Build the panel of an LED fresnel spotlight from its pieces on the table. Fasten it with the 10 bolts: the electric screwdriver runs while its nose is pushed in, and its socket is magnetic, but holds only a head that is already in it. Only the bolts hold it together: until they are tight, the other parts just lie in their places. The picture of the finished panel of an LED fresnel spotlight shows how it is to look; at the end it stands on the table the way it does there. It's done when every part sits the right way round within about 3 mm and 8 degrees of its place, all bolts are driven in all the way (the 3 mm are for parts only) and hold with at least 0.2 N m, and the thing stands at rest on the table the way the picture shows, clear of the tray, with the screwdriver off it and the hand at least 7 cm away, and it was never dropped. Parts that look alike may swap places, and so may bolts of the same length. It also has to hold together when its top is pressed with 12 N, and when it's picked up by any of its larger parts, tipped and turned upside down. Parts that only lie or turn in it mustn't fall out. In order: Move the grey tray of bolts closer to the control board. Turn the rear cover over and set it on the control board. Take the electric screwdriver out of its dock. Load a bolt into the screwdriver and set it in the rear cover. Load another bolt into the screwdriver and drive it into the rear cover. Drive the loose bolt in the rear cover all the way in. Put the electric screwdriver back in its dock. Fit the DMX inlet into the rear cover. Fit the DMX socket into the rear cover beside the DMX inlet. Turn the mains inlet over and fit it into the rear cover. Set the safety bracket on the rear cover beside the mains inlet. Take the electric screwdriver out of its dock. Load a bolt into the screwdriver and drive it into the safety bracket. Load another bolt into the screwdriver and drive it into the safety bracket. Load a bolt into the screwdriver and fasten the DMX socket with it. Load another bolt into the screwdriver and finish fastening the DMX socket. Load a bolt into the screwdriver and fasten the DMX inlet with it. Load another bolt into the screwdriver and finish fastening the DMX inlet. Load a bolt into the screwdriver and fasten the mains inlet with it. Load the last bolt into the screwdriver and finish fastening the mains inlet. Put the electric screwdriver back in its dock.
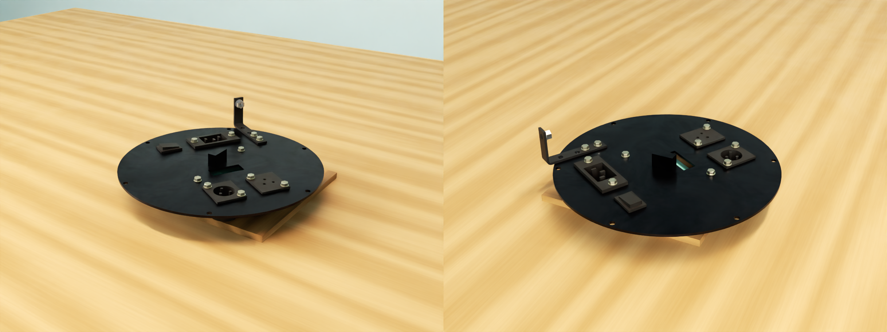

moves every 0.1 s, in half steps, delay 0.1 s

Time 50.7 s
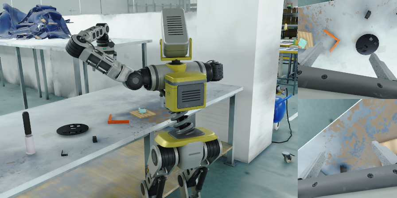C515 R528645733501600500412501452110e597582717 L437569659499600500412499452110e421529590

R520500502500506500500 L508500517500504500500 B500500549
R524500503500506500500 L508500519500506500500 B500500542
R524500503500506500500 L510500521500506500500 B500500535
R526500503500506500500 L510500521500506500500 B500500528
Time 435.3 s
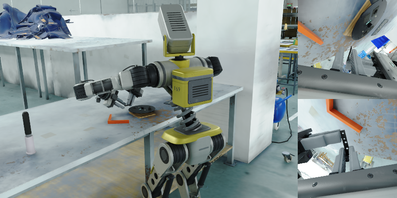C515 R467632700470573438568561540010e549605706 L459634703571562535530429564016e417586614

R563516548541466507500e539500525 L450472464492496503500
R574522555550456506500 L442472449487492505500
R578526560554448504500 L435474440485490508500
R579526562554444500500 L432478431481488510500
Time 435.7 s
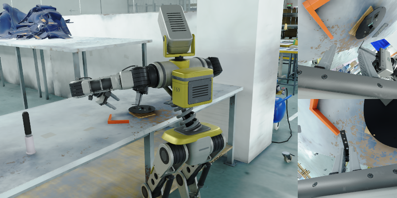C515 R484636712482591463545541579009e560603713 L445628692566567533529436571052e414579603

R580528560551442496500 L428480427479488510500
R576528555547444492500 L428482425479486510500
R565528544537454490500 L428482425478486512500
R551526532527466491500 L426480425480486512500
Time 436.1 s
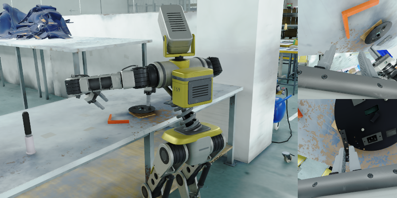C515 R498642723495599489513511599009e570601717 L431624678558576529526449582052e413575593

R530526520515480494500 L424478427480484512500
R513524510506490497500 L424478429480484512500
R502518502502496498500 L422478428480484512500
R498510500 L422480424482484512500
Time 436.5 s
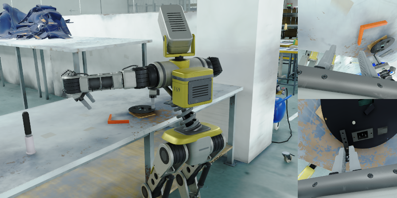C515 R504647727500600499499501600009e575601718 L413619660547585523518465592052e414570581

R498504500 L425480423482482512500
L426480425482482514500
L428480429484482514500
L428482429484482514500
